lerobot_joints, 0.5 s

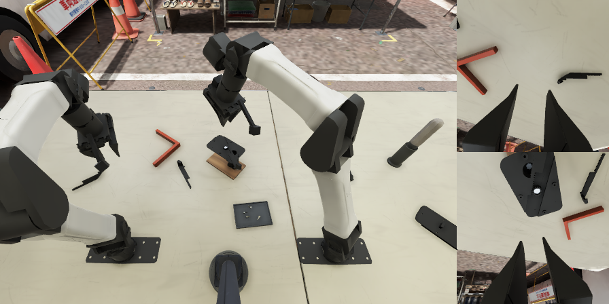R joints 43 31 48 76 90 0, 387 7 195, 30 29 -91, -68 73 1, 27. L joints -15 -12 108 70 90 8, 284 354 151, 24 7 -97, -39 92 -3, 40. Camera -85 0 639, 62 0 -78, 0 -100 0
{"right_j1.pos": 43.0, "right_j2.pos": 31.4, "right_j3.pos": 47.8, "right_j4.pos": 76.1, "right_j5.pos": 89.6, "right_j6.pos": 0.2, "right_grip.pos": 36, "left_j1.pos": -14.9, "left_j2.pos": -12.5, "left_j3.pos": 108.1, "left_j4.pos": 70.2, "left_j5.pos": 90.4, "left_j6.pos": 8.1, "left_grip.pos": 53}

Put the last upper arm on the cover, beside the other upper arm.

{"right_j1.pos": 51.7, "right_j2.pos": 39.6, "right_j3.pos": 50.8, "right_j4.pos": 61.8, "right_j5.pos": 89.4, "right_j6.pos": -0.4, "right_grip.pos": 36, "left_j1.pos": -18.7, "left_j2.pos": -14.6, "left_j3.pos": 107.1, "left_j4.pos": 73.1, "left_j5.pos": 89.9, "left_j6.pos": -0.9, "left_grip.pos": 53}
